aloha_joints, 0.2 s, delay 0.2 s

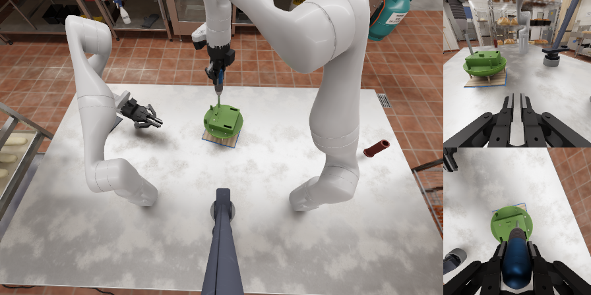R joints 59 33 32 66 -17 86 29, 450 29 305, -1 1 -100, 86 -51 -1, 34. L joints -12 65 33 100 -48 109 -172, 360 310 118, -33 -91 -27, -94 34 -1, 11. Camera -98 2 805, 44 1 -90, 3 -100 0
[-0.205, 1.134, 0.584, 1.740, -0.835, 1.902, -3.011, 0.13, 1.029, 0.570, 0.558, 1.150, -0.302, 1.497, 0.508, 0.39]

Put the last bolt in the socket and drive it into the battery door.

[-0.205, 1.134, 0.583, 1.740, -0.835, 1.902, -3.011, 0.13, 1.023, 0.568, 0.556, 1.110, -0.300, 1.536, 0.501, 0.00]
